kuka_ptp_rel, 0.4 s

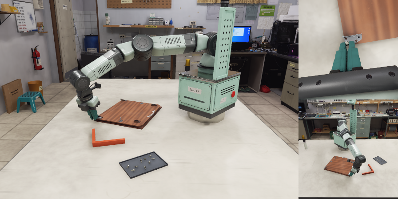R joints -51 88 38 39 -58 81 -34, 344 476 31, 16 -35 -92, -91 -42 0, 6. Camera -596 1012 487, 67 -66 -33, -70 -72 1

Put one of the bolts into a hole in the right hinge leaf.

PTP_REL {A1 -0.14, A2 0.29, A3 -0.05, A4 -0.40, A5 0.01, A6 -0.02, A7 -0.11}
GRIP(7.2)
